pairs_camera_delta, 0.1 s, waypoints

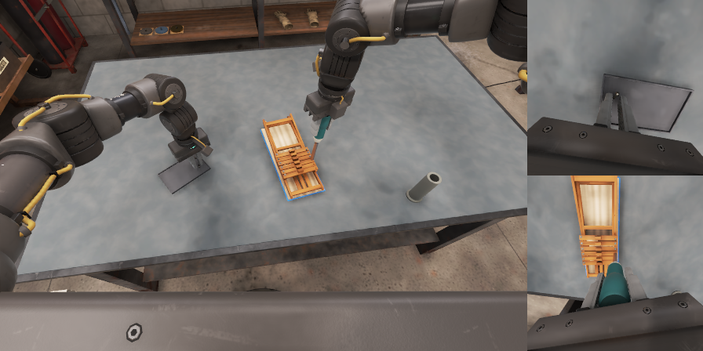R 157 -130 671, 0 51 86, 87 -43 26, 34. L -223 -42 826, 0 53 85, -78 53 -33, 12. Base. Head 0 58. Camera 693, 0 -53 -85

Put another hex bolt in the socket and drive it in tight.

R: position x=+0 y=-2 z=+1 rotation rx=-0.5 ry=-0.3 rz=-0.4 grip=-34 | L: position x=+0 y=+1 z=+2 rotation rx=+0.0 ry=+0.5 rz=+0.3 grip=-1 | base forward=+0 left=+0 turn_left=+0.0 | head pan=-0.3 tilt=+0.1
